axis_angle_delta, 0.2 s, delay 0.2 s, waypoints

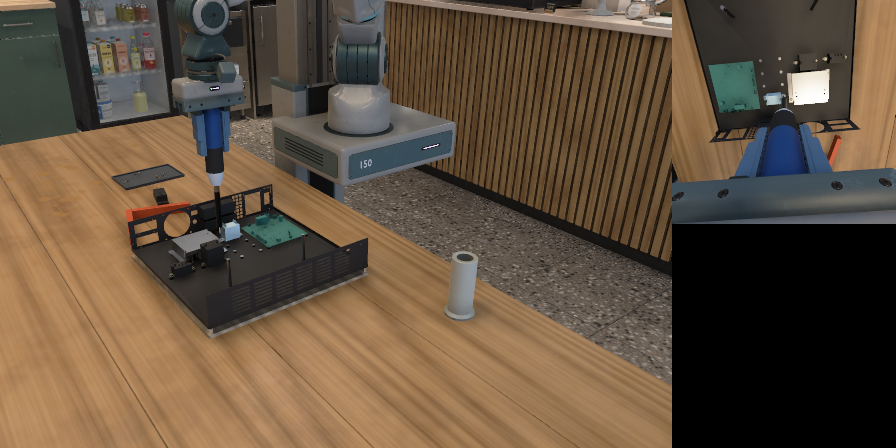R 198 -437 965, 0 -1 -100, 1 -100 1, 32. Base. Camera 1146 -868 1304, -72 54 -43, 59 81 0

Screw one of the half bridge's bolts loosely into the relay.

position: 0.0 0.1 -1.3; rotation: 0.17 -0.47 -0.87 0.1; gripper: 0.0
base: 0.0 0.0 0.0
